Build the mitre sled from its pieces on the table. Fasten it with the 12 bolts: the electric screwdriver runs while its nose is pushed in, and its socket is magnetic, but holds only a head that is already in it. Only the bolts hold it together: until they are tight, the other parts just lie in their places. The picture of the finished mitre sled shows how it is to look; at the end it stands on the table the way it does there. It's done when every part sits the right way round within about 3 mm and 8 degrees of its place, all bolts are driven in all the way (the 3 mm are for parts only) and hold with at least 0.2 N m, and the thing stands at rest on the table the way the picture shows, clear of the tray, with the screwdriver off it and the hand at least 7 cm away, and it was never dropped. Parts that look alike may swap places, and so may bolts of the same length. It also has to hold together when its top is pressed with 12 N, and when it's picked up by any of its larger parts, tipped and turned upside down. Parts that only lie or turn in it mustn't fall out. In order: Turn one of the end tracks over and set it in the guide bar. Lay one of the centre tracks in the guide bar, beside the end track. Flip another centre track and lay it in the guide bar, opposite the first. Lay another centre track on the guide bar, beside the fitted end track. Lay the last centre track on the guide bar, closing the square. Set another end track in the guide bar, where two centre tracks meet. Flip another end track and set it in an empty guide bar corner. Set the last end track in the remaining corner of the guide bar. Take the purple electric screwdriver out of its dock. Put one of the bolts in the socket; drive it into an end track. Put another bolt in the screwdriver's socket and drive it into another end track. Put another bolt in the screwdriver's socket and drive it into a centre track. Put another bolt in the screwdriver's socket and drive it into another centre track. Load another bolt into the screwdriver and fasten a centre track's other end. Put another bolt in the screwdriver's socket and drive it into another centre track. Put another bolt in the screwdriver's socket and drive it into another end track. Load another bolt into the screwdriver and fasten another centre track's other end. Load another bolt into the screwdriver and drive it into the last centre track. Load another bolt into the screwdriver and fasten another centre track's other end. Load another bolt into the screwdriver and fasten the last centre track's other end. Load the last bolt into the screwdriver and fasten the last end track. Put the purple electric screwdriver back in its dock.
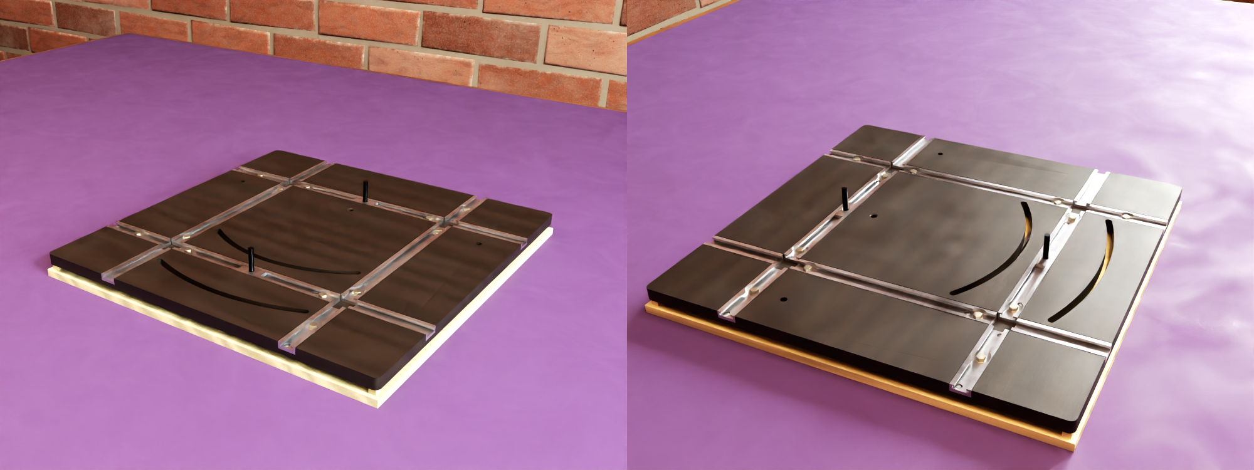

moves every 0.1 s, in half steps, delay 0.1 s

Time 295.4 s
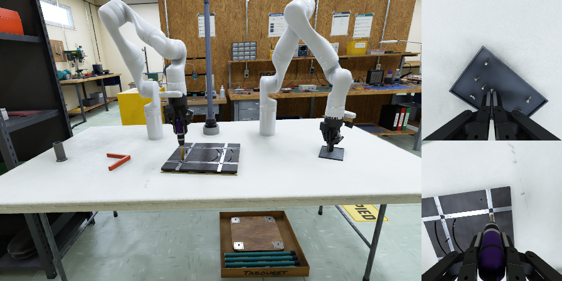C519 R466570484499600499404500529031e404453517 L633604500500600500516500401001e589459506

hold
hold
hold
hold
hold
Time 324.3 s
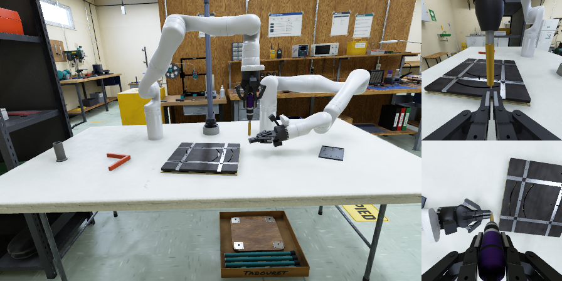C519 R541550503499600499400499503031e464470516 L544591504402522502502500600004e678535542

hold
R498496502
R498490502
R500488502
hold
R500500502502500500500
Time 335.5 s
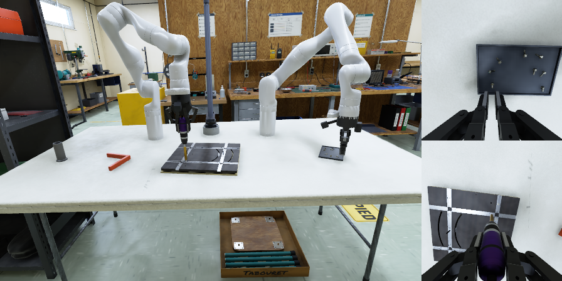C519 R470567478499600500400499503031e404458511 L637600482500600500548500588011e643463537

L491516509500494500500
R500500500498500500500 L494514502500496500500
R500502500 L498512502
R500504500 L498508500
R498506500 L500504500
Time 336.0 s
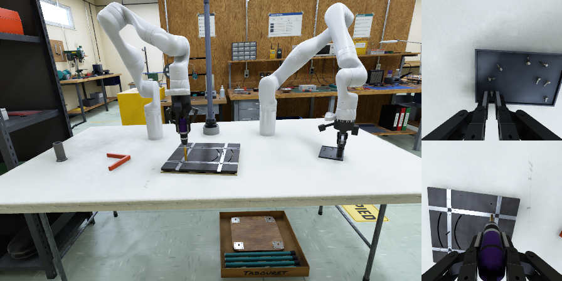C519 R470567478499600499400499503031e404458511 L635603484500600500545500589011e642464535

R498508500 L500502500
L500502500
hold
hold
L500500500500500500496
hold
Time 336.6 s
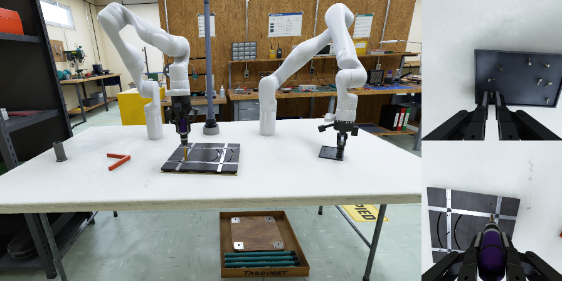C519 R470568478499600499400499503031e404458511 L635604484500600500545500589011e642464535

hold
hold
L500498500
L496492502
L492484503
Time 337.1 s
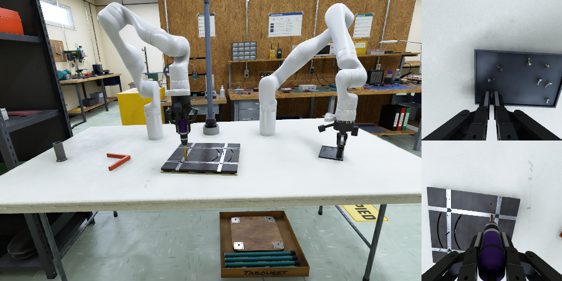C519 R470568478499600499400499503031e404458511 L635604484500600500545500589006e642464535

L492492505
L494504504
L496510504
L496508500
hold
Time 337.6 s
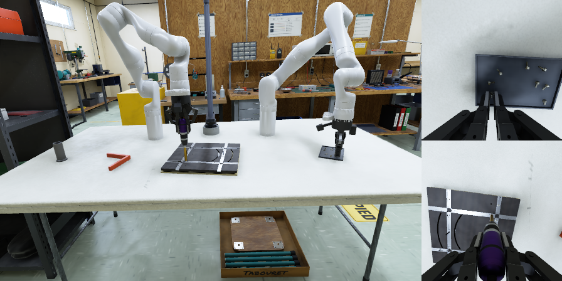C519 R470568478499600499400499503031e404458511 L634603485500600500545500589006e641463535

L498504500500500500504
hold
hold
hold
L502500500
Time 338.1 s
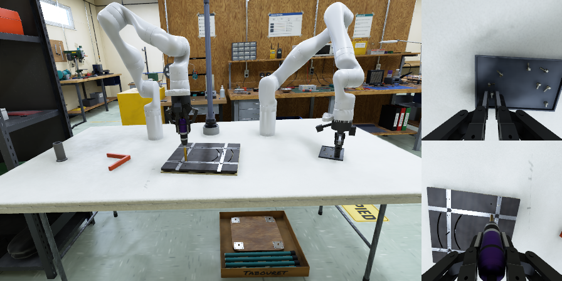C519 R470568478499600499400499503031e404458511 L634604485500600500545500589010e641463534

L506498498
L510496495
L508498495
L504502498
L502504498
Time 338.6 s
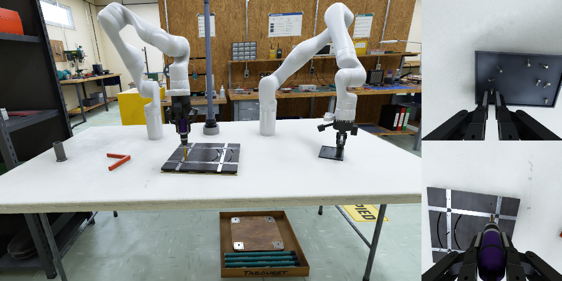C519 R470568478499600499400499503031e404458511 L635604484500600500545500589010e642464535

hold
L500502500
hold
hold
hold
hold
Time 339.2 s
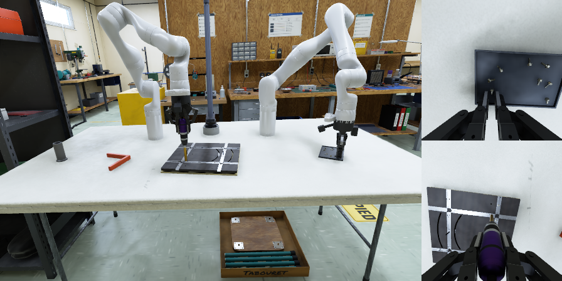C519 R470568478499600499400499503031e404458511 L635604484500600500545500589010e642464535

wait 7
L500500500500500500490
R500504500
R500500498
R500498500
R498496502
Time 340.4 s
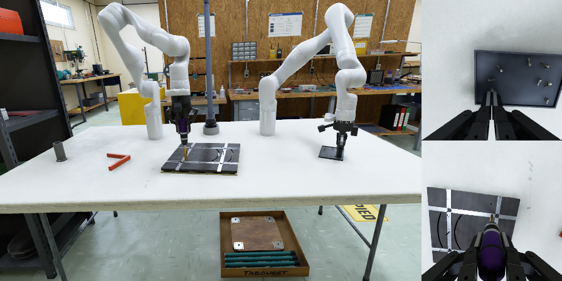C519 R470568478499600500400499503031e405458511 L635604484500600500545500589001e642464535

hold
L502498500
hold
R500498502
R500500502
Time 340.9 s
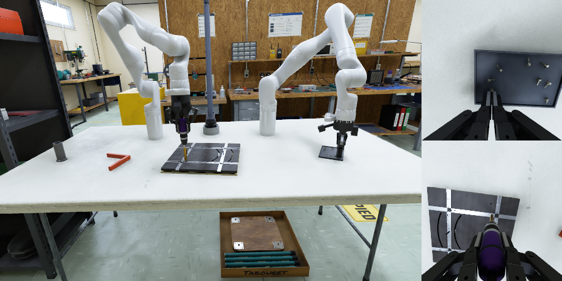C519 R470567478499600499400499503031e404457511 L635604484500600500545500589001e642464535

R500502500
R500504498
R500506500
R500504502
hold
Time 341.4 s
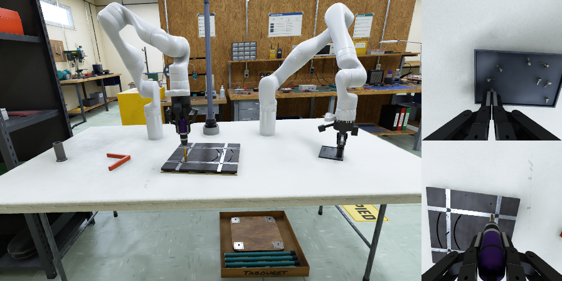C519 R470568478499600499400499503031e404458511 L635604484500600500545500589001e642464535

R500500500
hold
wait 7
L500500500500500500514
R502498500 L500500500500500500505
L498498500
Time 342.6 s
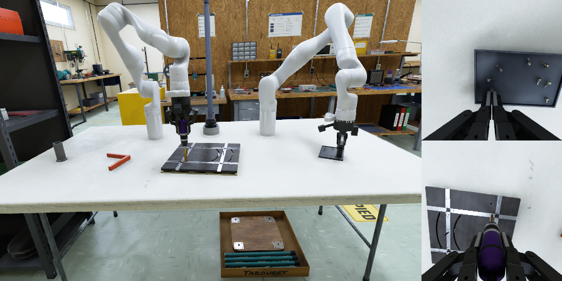C519 R470569478499600499400499503031e404458511 L635604484500600500545500589004e642464535

R500498500 L498488500
L500482498
R498500500 L502482498
R498500498 L500488500
L500492502
